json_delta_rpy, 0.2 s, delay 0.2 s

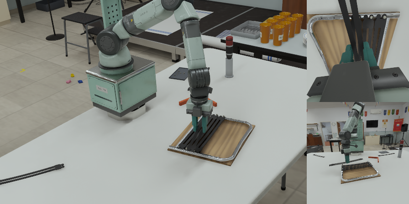R 485 -51 101, 0 0 -100, -93 -38 1, 27. Camera 1361 -1194 1006, -62 63 -47, 74 67 -8

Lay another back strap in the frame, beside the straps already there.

{"arm": {"position": {"x": 5.6, "y": 9.0, "z": 0.4}, "rotation": {"roll": 0.3, "pitch": -0.2, "yaw": -1.8}, "grip": 0.23}}
